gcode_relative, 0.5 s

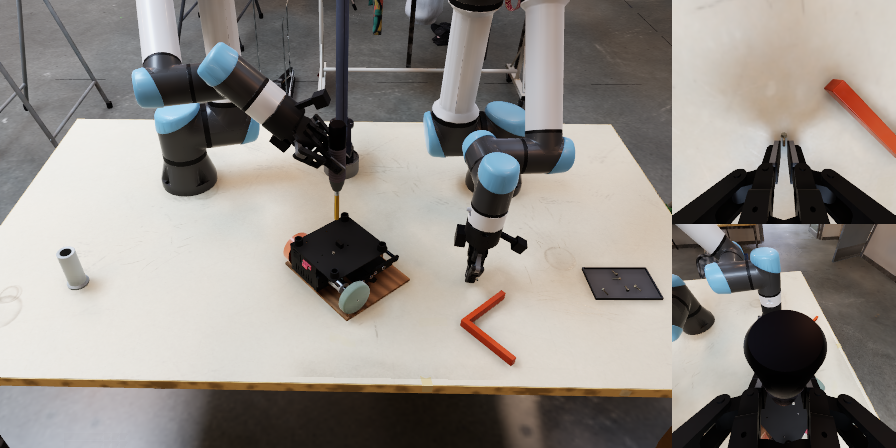R 420 -8 320, 14 76 -63, 98 -18 0, 33. L 429 299 26, 0 -4 -100, 99 -16 1, 10. Camera 1334 13 937, -76 -2 -65, -2 100 0

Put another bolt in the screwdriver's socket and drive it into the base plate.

T1 G91 G1 X0.0 Y0.0 Z0.0 A0.0 B0.0 C0.0 S23.2
T2 G91 G1 X0.8 Y2.0 Z0.0 A0.0 B0.0 C0.0 S9.0
